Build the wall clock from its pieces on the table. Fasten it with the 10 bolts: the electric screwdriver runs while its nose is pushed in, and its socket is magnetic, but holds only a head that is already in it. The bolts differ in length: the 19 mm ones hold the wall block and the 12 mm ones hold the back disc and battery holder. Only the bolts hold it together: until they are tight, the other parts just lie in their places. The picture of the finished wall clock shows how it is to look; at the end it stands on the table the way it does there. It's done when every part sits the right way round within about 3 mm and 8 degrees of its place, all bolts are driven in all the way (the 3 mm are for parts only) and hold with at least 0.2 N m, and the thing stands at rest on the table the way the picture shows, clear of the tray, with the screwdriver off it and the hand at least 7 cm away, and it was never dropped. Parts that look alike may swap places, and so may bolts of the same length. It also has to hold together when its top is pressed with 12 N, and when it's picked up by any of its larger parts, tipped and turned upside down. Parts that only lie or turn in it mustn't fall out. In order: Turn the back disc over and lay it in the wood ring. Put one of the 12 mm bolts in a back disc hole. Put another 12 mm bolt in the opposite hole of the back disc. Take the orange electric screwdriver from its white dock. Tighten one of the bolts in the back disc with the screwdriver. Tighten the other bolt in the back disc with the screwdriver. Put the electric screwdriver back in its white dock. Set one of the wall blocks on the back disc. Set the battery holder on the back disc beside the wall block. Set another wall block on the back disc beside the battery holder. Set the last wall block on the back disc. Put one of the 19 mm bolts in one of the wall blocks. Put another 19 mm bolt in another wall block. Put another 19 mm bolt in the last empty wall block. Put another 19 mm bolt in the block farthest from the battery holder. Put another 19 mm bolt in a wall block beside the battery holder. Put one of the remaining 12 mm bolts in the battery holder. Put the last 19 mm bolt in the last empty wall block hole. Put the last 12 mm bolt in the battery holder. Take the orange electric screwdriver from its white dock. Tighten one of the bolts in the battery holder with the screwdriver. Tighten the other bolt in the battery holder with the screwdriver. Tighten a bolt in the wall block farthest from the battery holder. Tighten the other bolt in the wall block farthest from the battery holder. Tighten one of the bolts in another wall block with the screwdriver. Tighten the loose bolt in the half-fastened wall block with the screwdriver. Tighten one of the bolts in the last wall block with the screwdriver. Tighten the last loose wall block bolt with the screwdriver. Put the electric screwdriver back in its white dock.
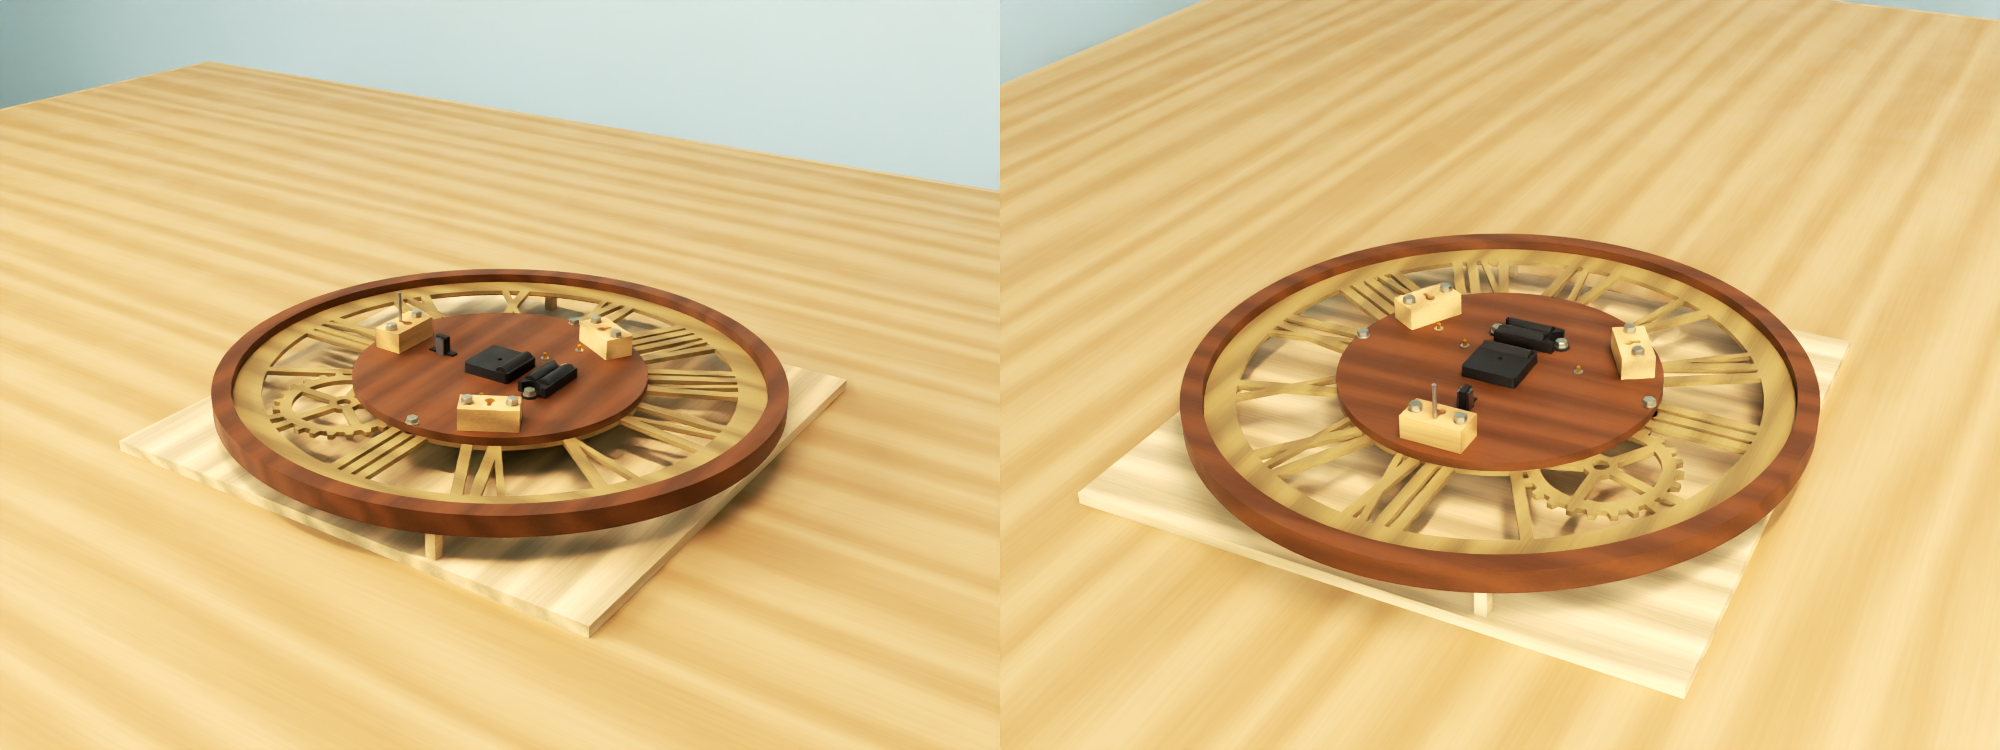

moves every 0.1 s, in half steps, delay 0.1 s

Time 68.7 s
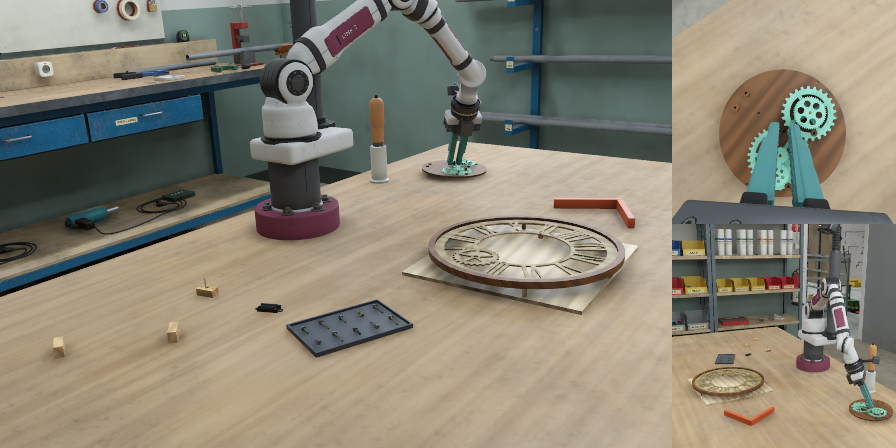C518 R569601663491591541599505511011

hold
hold
R500500500500502500489
hold
R500500500500500500500
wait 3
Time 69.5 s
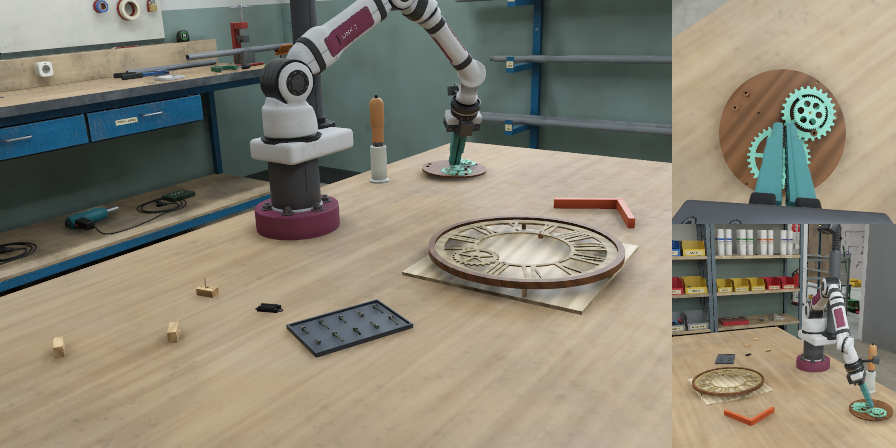C518 R569601663491591541599505511003

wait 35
R498494499500498500500
R499482494500494500500
R500474487500486500500
R500474474500476500500
R499480466500470500500
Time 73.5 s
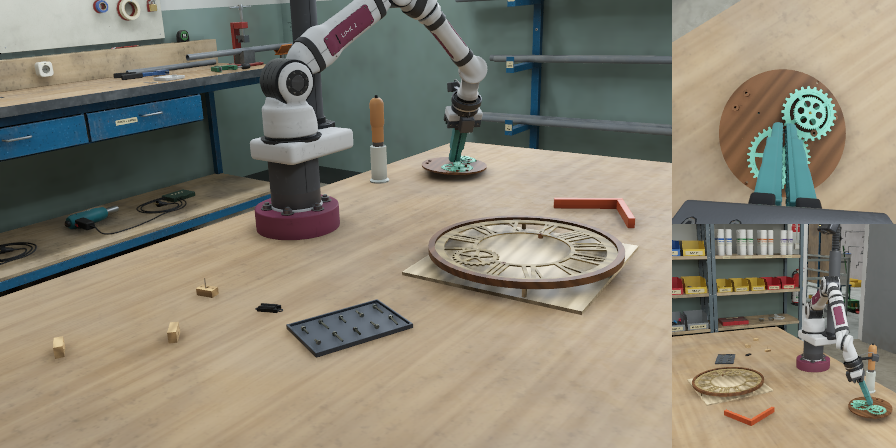C518 R569598662489591541599505516003

R497484459500466500500
R498486458499464502500
R498488458499462502500
R500490459499462502500
R500494459500462500500
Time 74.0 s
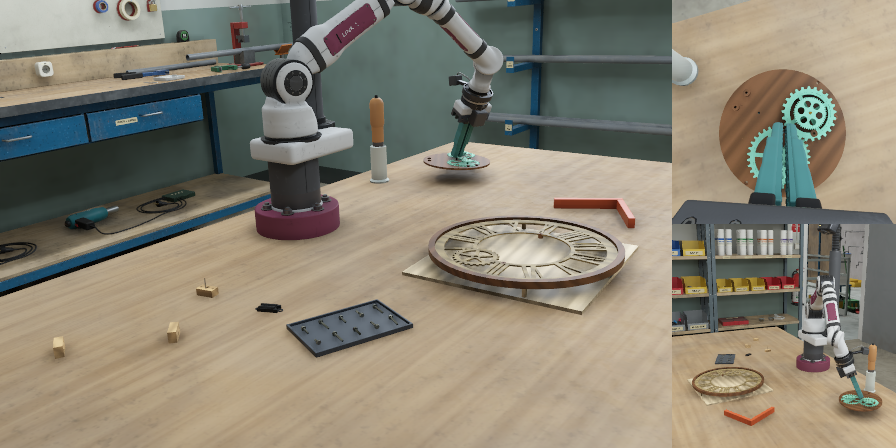C518 R569593652477591536589505545003

R500496459500464500500
R498494458500464500500
R498494458499464502500
R498496458499464502500
R498498458499462502500
